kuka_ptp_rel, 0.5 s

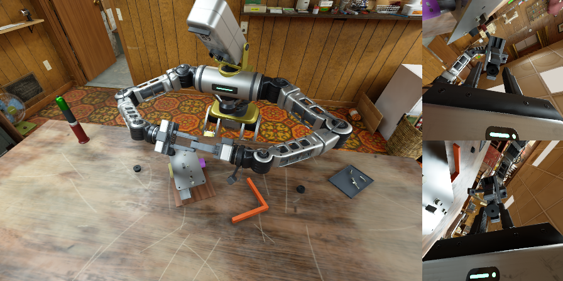R joints 75 46 -74 99 -19 39 -34, 458 -1 190, 0 100 -1, -71 1 71, 28. L joints 86 49 -89 100 -1 39 42, 457 15 188, 0 -100 -1, 71 -1 71, 46. Torso joints 221. Base. Camera 871 215 635, -69 -25 -68, -34 94 -1

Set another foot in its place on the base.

R: GRIP(18.4)
L: GRIP(0.5)
